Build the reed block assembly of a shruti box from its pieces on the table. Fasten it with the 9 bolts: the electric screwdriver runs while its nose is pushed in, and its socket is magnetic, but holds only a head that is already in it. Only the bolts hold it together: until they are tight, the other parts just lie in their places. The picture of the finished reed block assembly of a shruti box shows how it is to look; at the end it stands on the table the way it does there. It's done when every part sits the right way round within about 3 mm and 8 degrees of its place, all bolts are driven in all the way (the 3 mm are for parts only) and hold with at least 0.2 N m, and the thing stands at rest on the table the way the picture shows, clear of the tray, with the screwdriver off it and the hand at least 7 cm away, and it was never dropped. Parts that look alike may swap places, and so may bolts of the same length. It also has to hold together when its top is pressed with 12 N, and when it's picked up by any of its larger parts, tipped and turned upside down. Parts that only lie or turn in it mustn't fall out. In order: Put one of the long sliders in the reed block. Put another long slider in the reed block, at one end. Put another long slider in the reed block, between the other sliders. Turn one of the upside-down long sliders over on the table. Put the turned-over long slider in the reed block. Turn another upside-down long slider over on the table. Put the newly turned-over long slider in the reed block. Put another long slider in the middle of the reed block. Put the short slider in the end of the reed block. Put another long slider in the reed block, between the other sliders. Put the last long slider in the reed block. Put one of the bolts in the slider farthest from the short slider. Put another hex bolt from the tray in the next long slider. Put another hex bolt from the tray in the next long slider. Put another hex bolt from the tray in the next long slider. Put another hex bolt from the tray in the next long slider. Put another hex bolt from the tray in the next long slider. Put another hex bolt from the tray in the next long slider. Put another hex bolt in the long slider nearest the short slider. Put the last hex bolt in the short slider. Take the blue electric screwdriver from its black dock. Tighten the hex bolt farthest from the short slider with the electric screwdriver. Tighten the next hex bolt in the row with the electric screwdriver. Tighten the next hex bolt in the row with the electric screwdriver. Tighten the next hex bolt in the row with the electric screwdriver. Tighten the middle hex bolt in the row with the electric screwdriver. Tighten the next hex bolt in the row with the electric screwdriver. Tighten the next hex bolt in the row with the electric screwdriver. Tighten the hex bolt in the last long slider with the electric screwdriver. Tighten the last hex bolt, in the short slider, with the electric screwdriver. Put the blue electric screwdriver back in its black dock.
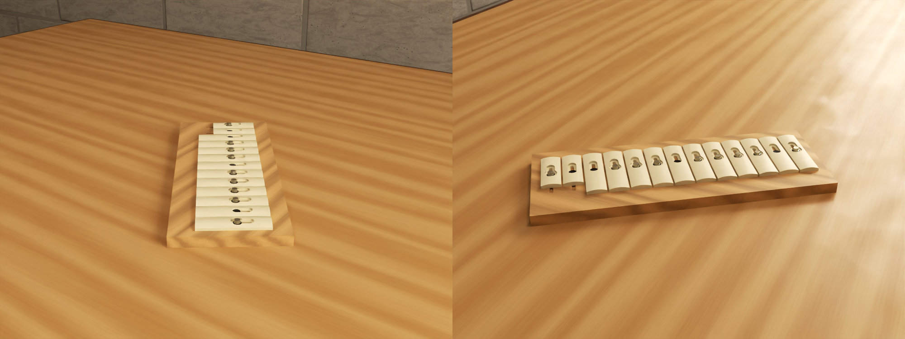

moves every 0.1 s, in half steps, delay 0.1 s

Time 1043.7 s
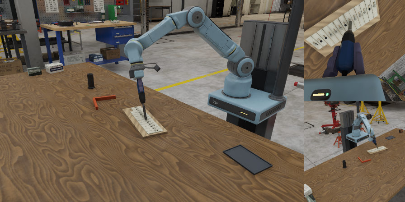C524 R490601513518590461518458411028e550521559

R498498507493500498500
R500494503496500498500
R500490503
R498486501503502500500
R502482499508504504500
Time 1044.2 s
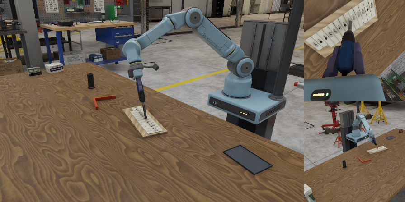C524 R489600515520588458516454413028e549522562

R504480495515510507500
R504480495520514507500
R503482490524516509500
R502486489529518509500
R498492487530520507500
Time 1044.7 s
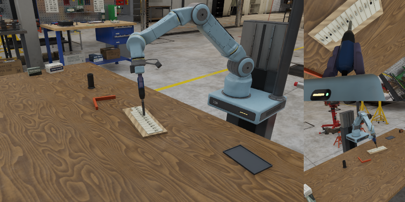C524 R490596513510595472508471405028e555517555

R495496486530520507500
R495500486528516507500
R494502489524514505500
R494504492518512504500
R495506494511508502500
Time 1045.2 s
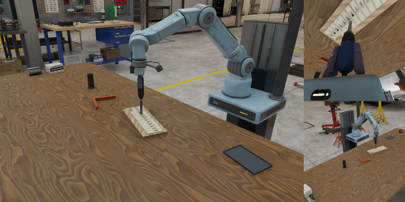C524 R488595510501600496493496400028e560519542

R499504496506504501500
hold
hold
hold
hold
hold
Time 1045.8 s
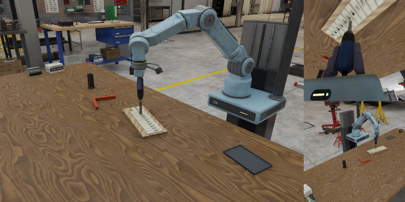C524 R488596509500600500491500400028e560520539

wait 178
R501500502
R507504502
R510506503
R508506501
R506504501
R503502500
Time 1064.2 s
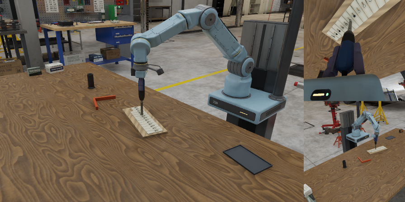C524 R490598510500600500491500400028e561519539

hold
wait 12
R500500500
R500504500
R500506500
R500502500500500497500
